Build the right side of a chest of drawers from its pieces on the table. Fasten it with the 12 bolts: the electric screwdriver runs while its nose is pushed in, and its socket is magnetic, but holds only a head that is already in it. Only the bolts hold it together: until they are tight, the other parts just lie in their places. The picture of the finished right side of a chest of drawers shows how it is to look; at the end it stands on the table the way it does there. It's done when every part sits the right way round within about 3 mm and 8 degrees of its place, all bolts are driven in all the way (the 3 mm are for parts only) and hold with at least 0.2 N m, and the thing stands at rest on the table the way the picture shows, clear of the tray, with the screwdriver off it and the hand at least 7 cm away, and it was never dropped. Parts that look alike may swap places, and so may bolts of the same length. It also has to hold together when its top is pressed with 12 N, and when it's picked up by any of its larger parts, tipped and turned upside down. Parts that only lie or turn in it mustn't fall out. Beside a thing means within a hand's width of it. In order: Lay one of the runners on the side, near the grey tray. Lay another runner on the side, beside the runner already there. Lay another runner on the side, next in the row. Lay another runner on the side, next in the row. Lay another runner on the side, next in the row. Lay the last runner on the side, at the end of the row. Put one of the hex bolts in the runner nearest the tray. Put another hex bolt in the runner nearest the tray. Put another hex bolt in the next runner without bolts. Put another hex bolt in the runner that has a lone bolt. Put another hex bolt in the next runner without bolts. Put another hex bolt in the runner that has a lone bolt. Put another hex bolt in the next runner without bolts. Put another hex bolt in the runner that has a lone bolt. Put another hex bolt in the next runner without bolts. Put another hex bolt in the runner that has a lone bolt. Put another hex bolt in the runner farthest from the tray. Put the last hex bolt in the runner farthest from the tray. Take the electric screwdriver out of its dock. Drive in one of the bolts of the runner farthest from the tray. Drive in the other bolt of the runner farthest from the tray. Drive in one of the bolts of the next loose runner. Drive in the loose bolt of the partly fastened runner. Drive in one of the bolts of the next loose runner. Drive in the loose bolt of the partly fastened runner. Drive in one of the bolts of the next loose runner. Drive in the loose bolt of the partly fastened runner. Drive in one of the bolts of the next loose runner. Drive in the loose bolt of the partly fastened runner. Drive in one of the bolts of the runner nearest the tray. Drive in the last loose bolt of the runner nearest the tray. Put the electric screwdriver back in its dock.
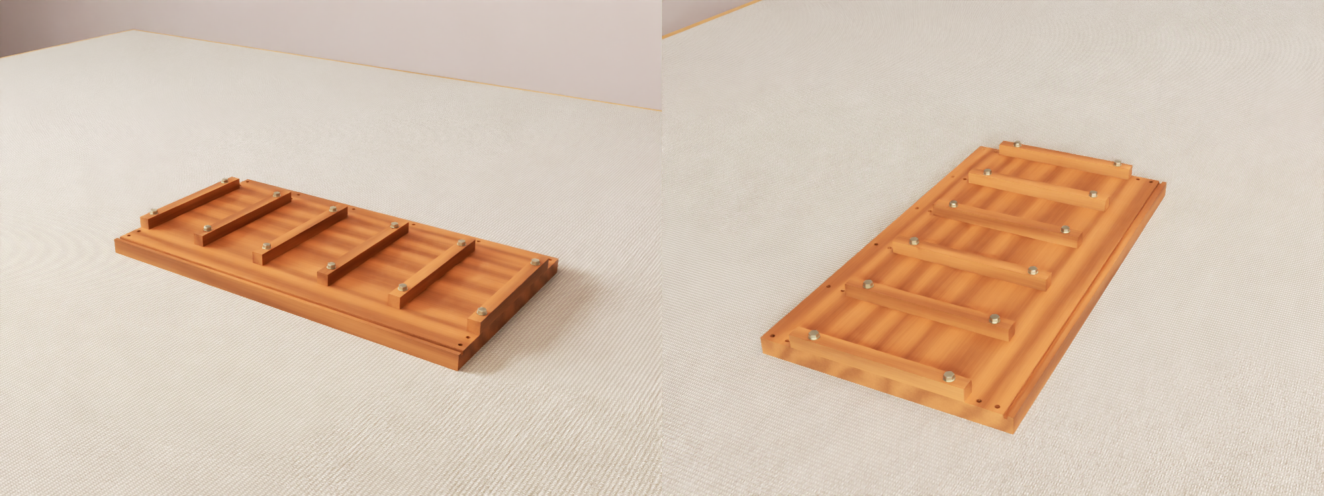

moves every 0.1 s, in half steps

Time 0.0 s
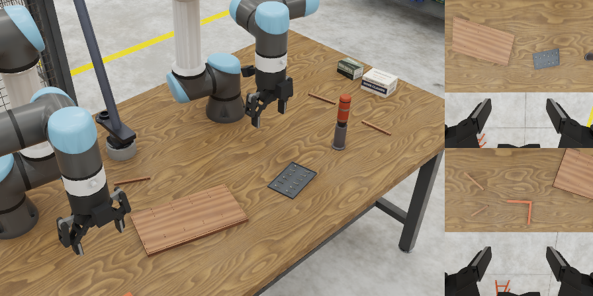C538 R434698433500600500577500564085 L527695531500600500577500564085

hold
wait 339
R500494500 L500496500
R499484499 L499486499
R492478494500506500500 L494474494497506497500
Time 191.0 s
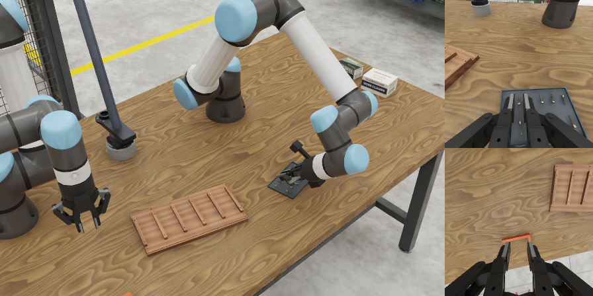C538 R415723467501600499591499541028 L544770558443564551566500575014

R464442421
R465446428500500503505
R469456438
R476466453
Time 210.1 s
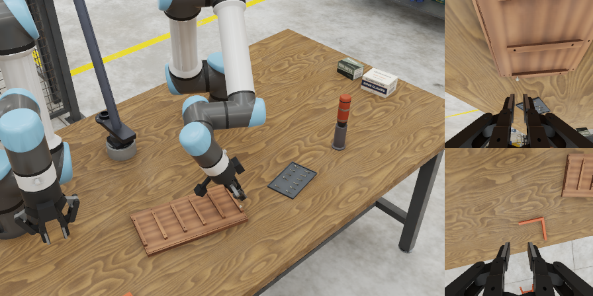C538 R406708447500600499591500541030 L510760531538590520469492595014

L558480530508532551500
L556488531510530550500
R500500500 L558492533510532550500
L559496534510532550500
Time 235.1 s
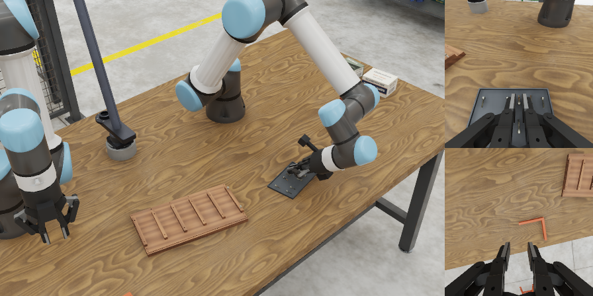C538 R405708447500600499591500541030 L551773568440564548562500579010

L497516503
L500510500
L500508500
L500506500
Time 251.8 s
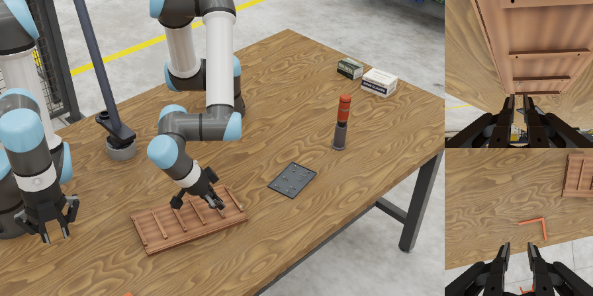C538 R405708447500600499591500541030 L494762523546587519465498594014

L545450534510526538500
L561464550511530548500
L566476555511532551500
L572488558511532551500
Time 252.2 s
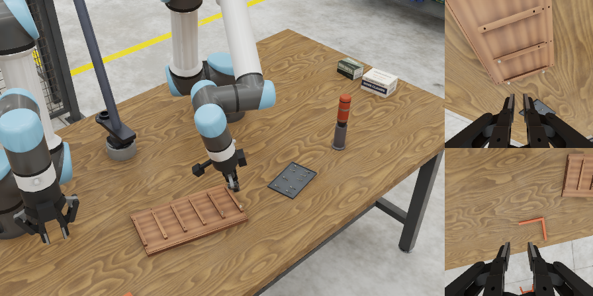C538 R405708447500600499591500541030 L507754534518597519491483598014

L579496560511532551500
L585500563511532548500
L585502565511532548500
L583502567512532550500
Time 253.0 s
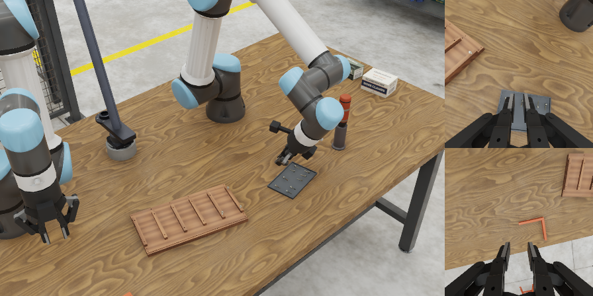C538 R405708447500600499591500541030 L543756563460583539552486584014

L572530558514534548500
L558540547513530544500
L541552533511526537500
L523550517508518523500
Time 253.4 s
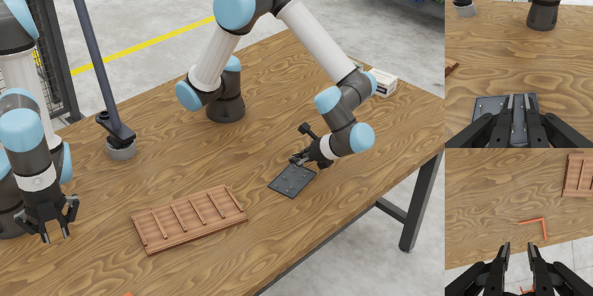C538 R405708447500600499591500541030 L554765572447566553571500571014

L511544506
L506526500
L501510501
hold
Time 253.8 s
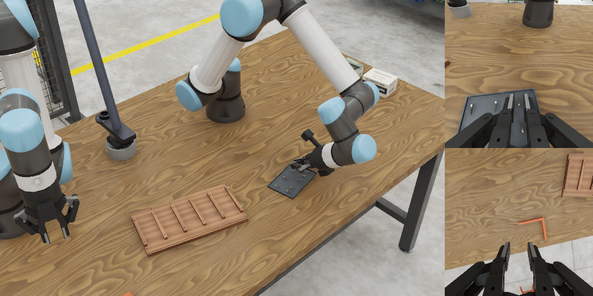C538 R405708447500600499591500541030 L555770572447564555572500570014

L500500500
hold
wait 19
L500502500500500500497
L499512501
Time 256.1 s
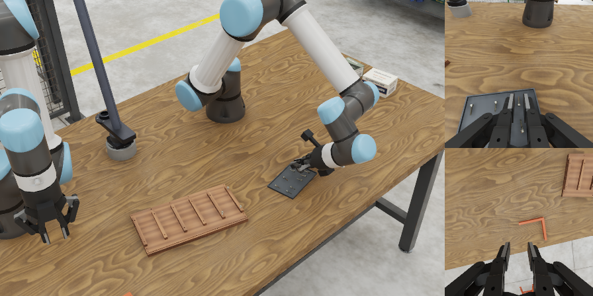C538 R405708447500600499591500541030 L555770572447564555572500569014

L497522503
L497522503500498500500
L499518501
L499514501
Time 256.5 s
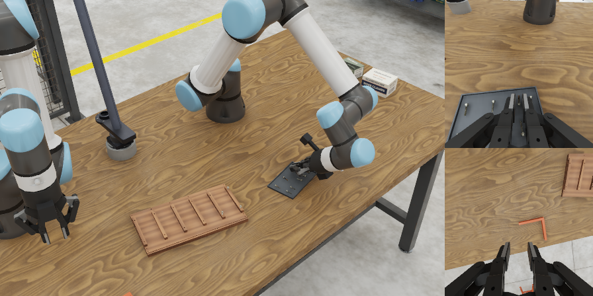C538 R405708447500600499591500541030 L554774573446564555571500570011

L500510500500500500503
L501506499500500500503
hold
L500502500500500500496
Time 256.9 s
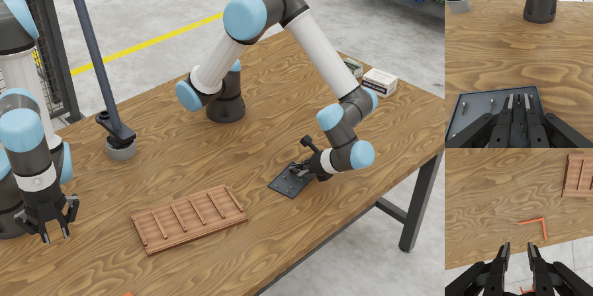C538 R405708447500600499591500541030 L554775573446564555571500570014

hold
hold
hold
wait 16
L500502500499500499495
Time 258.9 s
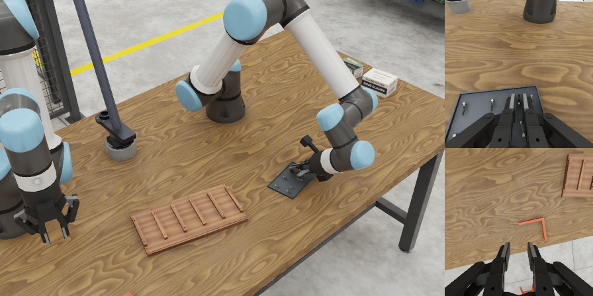C538 R405708447500600499591500541030 L554775573446564555571500570010

L500502500499500499495
hold
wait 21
L500496500
L500484500
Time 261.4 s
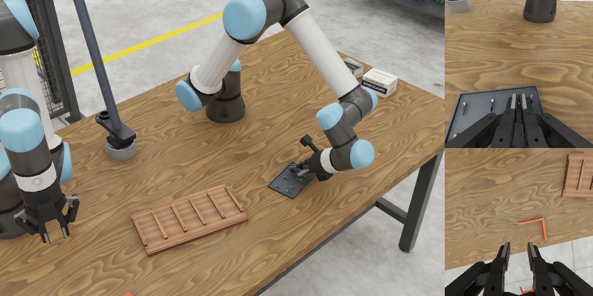C538 R405708447500600499591500541030 L554775573446564555571500570006

L496468499500498497500
L486450497499492490500
L469442489494484477500
L446446474492476463500
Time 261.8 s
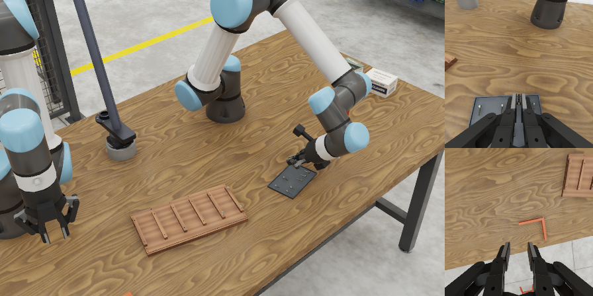C538 R405708447500600499591500541030 L549764571451572548564493576006

L431458467492470455500
L427472469492466452500
L422482467490466450500
L420486464489466452500
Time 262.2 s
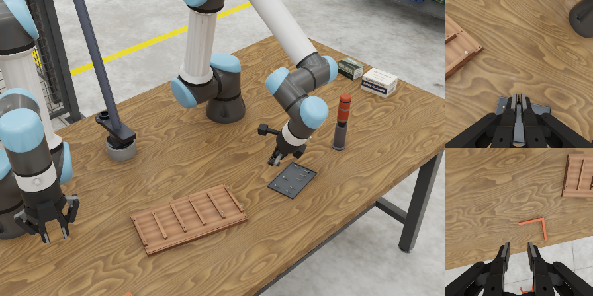C538 R405708447500600499591500541030 L535759564468588535542480589006

L414488461489466452500
L410488460490466450500
L407490460490468450500
L404496463489468452500
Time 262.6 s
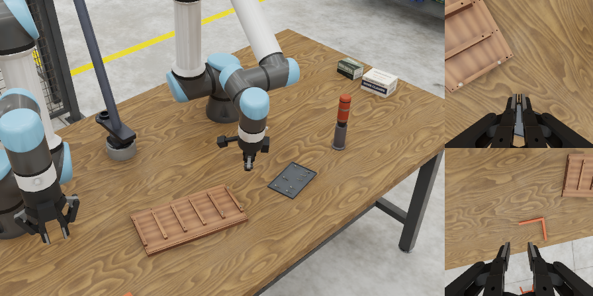C538 R405708447500600499591500541030 L513756554499597523506477597006

L401500463489466452500
L410504466489466452500
L412508466490466450500
L421518468490468450500
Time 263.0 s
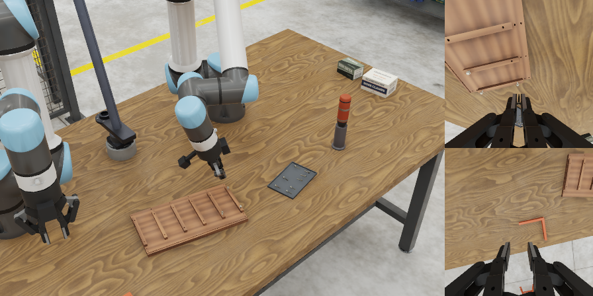C538 R405708447500600499591500541030 L493757547530593520474488596006

L431530476492470455500
L451540481492474463500
L469544489494482475500
L486538494497492489500
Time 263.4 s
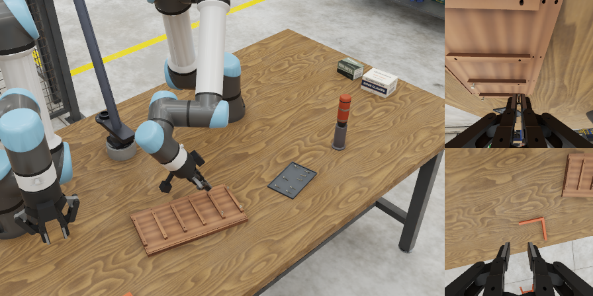C538 R405708447500600499591500541030 L483766543549584522457501590006

L494526497
L499512499
hold
hold
hold
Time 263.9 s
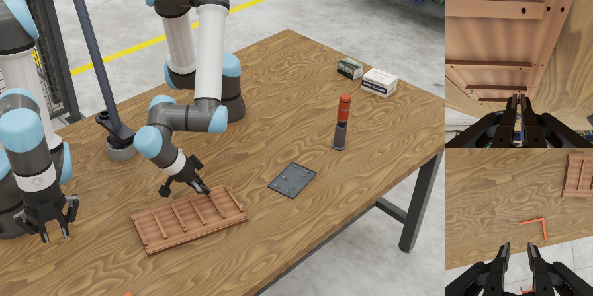C538 R405708447500600499591500541030 L483768543549584522457501590006

hold
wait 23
L500502500
L503506500
L503508500
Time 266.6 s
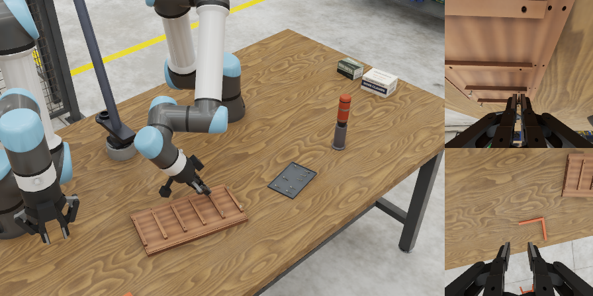C538 R405708447500600499591500541030 L483769543549584522457501590006

L501508499
hold
L500502500
hold
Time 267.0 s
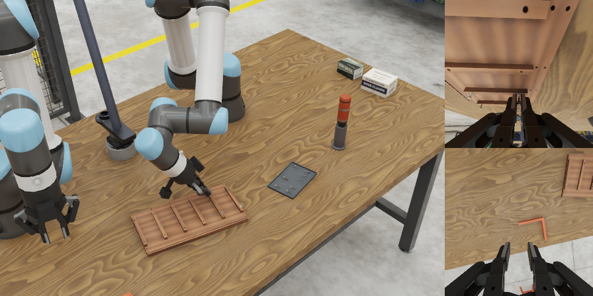C538 R405708447500600499591500541030 L483770543549584522457501590006

L497502500
hold
hold
L501502501
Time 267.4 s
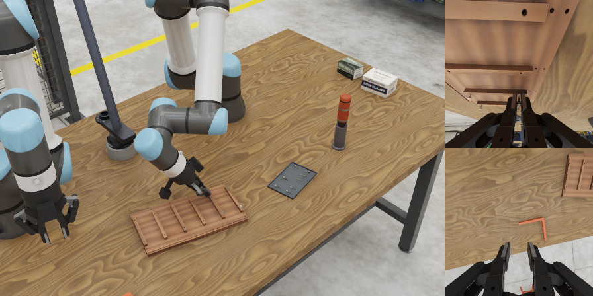C538 R405708447500600499591500541030 L483770543549584522457501590006

L501504501
hold
L499502499
hold
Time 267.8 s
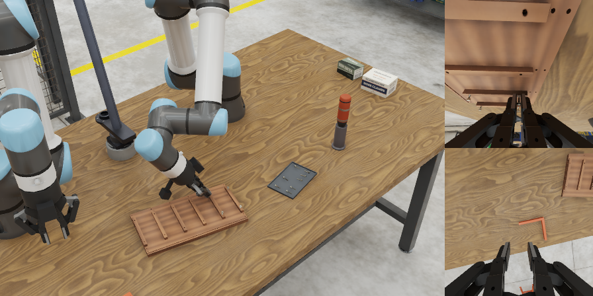C538 R405708447500600499591500541030 L483771543549584522457501590006

L500500500
hold
hold
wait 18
L500502500
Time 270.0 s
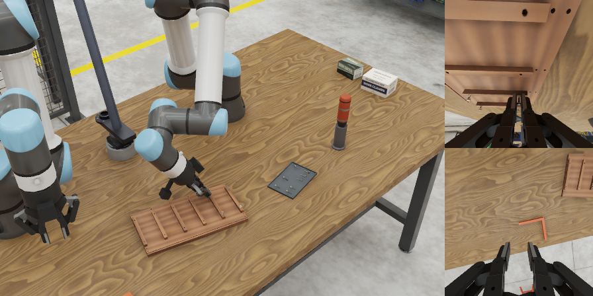C538 R405708447500600499591500541030 L483771543549584522457501590006

L500502500499500499508
hold
L500500500500500500500
hold
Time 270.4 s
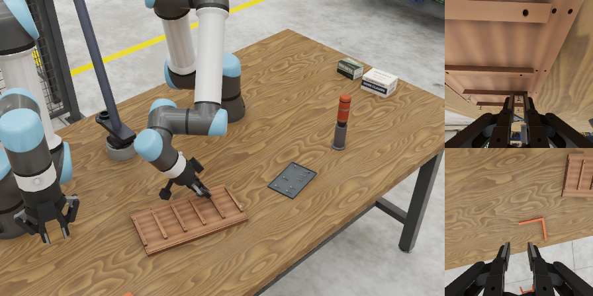C538 R405708447500600499591500541030 L483771543549584522457502590014

L500496500
L500486500
L500470500
L507450501501504507500
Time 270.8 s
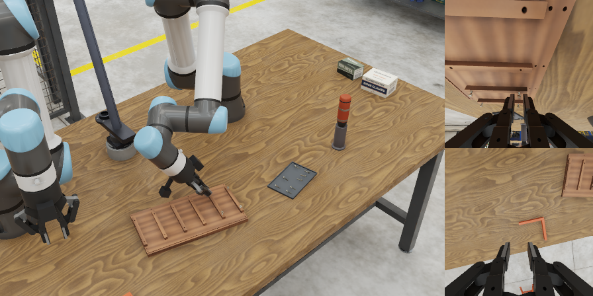C538 R405708447500600499591500541030 L483768543549584521457502590014

L521440504503510517500
L545446512504520533500
L568458517505526545500
L582474517507530550500
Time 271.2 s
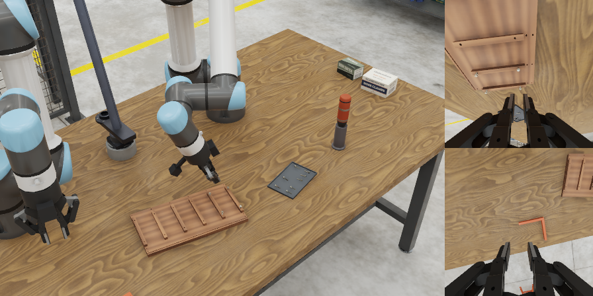C538 R405708447500600499591500541030 L492756545532593518471491595014

L589486519505530551500
L595494522505530551500
L597496522507530550500
L596502520507530547500
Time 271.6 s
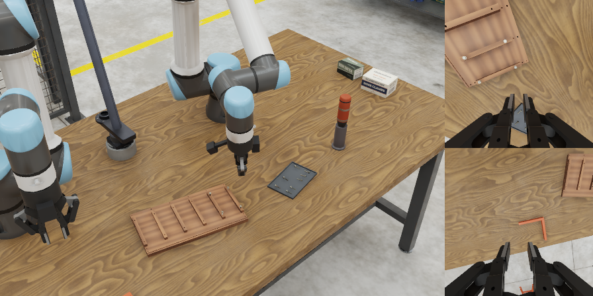C538 R405708447500600499591500541030 L513754550498598519499481598014

L597504522505530548500
L599506523507530550500
L599508523508530548500
L602512523507530550500
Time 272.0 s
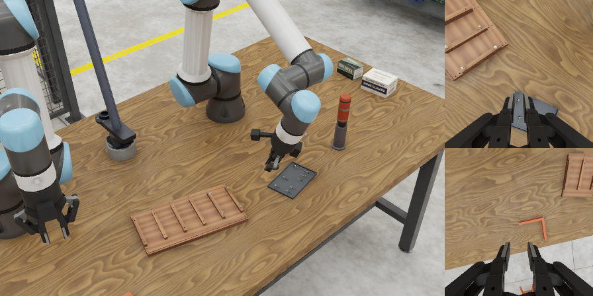C538 R405708447500600499591500541030 L534755555468591527528482594014

L600516525507530550500
L595524522508532551500
L579534517508530548500
L557548514507526538500
